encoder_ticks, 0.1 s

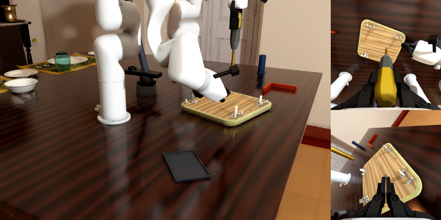R joints -17 2 13 151 86 61 -104, 436 -179 122, 24 86 -46, 61 -50 -62, 2. L joints 33 15 18 79 -5 88 52, 428 -68 354, 0 0 -100, 4 -100 0, 31. Camera 766 -1201 454, -45 82 -35, 88 48 0
1850,2066,2196,3763,3027,2740,860,2,2418,2215,2254,2943,1993,3046,2643,31

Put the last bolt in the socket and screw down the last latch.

1863,2085,2207,3769,3088,2772,632,0,2436,2247,2247,2895,1986,3062,2730,0
